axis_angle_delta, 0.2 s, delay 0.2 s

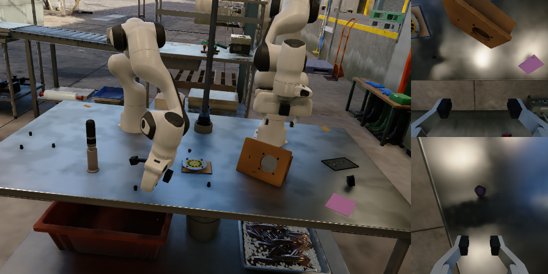R 649 -144 798, -5 -24 -97, -98 17 0, 30. L 545 287 1051, 0 0 -100, 0 100 0, 80. Camera 1668 51 1460, -91 -2 -40, -6 99 9

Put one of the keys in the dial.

right position: -0.5 -2.3 0.6; rotation: 0.28 -0.23 -0.93 15.7
left position: 0.0 0.0 0.0
